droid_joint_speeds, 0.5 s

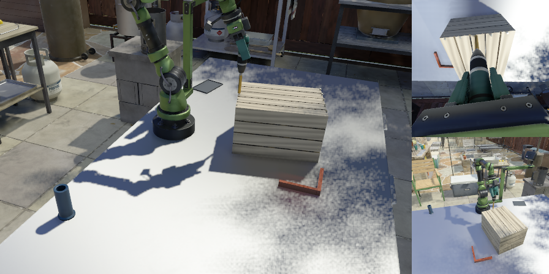R joints -9 -31 -3 117 -21 83 -35, 258 37 343, 39 11 -92, -29 96 0, 39. Camera 542 -1176 745, -28 81 -51, 94 34 3

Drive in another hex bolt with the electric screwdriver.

[0.00, 0.00, 0.00, 0.02, 0.01, -0.02, 0.00, 1.00]
